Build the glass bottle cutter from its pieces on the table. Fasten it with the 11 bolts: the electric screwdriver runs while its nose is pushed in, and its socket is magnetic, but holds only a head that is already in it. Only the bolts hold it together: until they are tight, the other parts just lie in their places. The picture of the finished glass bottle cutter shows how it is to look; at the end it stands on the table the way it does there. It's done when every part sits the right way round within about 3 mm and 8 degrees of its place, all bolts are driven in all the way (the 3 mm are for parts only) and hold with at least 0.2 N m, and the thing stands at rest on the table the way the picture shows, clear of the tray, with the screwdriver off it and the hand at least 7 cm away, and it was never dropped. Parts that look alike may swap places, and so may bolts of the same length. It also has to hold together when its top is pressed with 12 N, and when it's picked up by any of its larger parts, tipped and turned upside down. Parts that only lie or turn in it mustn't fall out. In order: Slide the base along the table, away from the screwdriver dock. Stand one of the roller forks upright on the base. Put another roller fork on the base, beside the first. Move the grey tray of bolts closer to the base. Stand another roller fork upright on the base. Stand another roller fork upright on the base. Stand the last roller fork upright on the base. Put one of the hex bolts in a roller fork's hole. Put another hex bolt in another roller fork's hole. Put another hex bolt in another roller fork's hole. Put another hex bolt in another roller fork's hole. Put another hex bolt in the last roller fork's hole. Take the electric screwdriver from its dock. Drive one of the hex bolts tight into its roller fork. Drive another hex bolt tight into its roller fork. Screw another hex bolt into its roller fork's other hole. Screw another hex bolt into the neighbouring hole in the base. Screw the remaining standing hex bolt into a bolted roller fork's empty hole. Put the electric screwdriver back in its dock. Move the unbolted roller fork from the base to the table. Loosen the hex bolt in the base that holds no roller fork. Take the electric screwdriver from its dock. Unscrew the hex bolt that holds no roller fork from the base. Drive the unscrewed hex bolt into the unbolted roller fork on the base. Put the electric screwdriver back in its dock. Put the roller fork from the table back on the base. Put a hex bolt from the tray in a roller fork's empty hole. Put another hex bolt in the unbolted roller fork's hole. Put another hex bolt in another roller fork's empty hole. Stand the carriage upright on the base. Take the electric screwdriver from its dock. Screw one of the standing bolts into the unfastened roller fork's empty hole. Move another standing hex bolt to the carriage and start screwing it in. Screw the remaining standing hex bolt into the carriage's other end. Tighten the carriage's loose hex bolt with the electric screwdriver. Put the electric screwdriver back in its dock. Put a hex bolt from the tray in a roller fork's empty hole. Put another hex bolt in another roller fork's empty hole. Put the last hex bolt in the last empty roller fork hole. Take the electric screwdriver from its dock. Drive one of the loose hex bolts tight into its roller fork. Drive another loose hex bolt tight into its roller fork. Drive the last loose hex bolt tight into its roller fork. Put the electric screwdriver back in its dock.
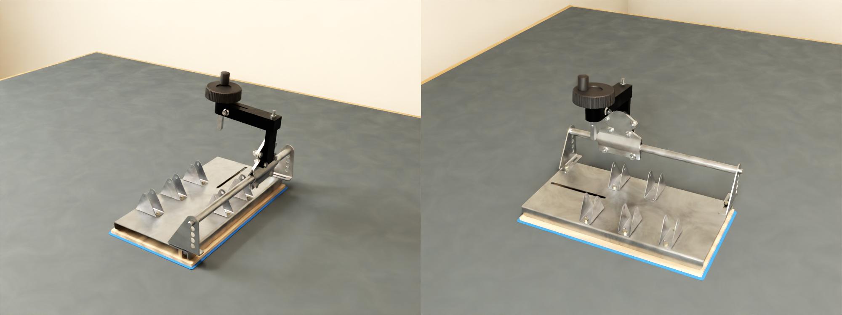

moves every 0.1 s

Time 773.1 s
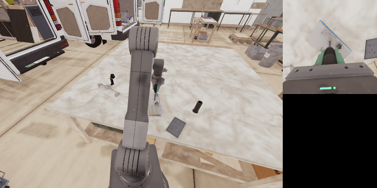C543 R529649420500600500571500429032e502534352

hold
hold
hold
hold
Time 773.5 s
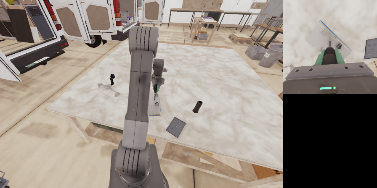C543 R529649420500600500571500429032e502534352

hold
hold
hold
hold
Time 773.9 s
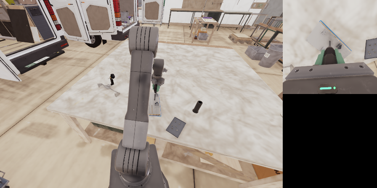C543 R529649420500600500571500429032e502534352

hold
hold
hold
hold
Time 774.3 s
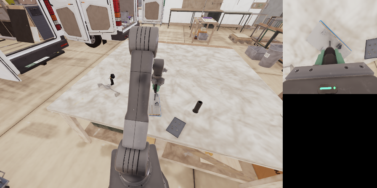C543 R529649420500600500571500429032e502534352

hold
hold
hold
hold
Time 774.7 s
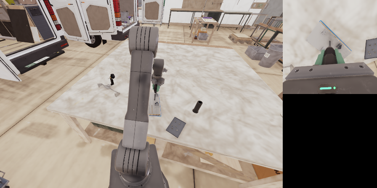C543 R529649420500600500571500429032e502534352

hold
hold
hold
hold
